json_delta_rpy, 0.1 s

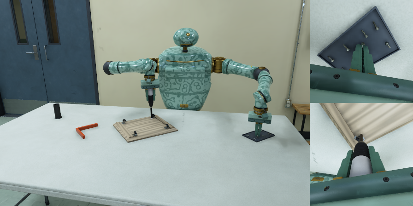R 402 -219 150, -2 2 -100, 26 -97 -2, 31. L 605 382 15, 0 0 -100, -29 -96 0, 2. Base. Camera 1825 -62 578, -95 -9 -30, -9 100 -2

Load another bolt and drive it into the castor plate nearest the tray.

{"right": {"grip": 0.00}, "left": {"grip": 0.00}}
